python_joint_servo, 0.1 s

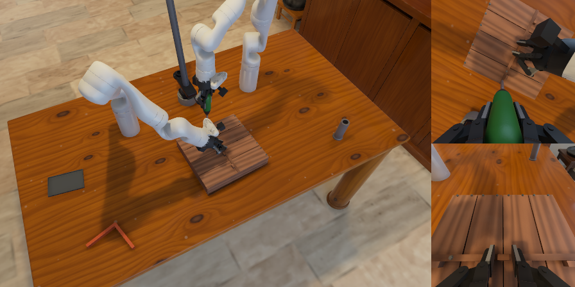R joints -10 46 -42 122 -48 12 120, 390 -10 849, -3 64 -77, 100 5 0, 28. L joints 27 21 -44 100 17 64 -106, 261 -14 1002, 1 -1 -100, 50 -87 2, 37. Camera 1078 -391 1966, -51 27 -82, 45 89 1
right.servo_j([-0.166, 0.804, -0.735, 2.121, -0.834, 0.218, 2.093])
right.gripper.move(0.028)
left.servo_j([0.472, 0.369, -0.771, 1.747, 0.289, 1.124, -1.851])
left.gripper.move(0.037)

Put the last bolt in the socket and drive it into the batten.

left.servo_j([0.502, 0.385, -0.760, 1.731, 0.310, 1.139, -1.876])
left.gripper.move(0.000)
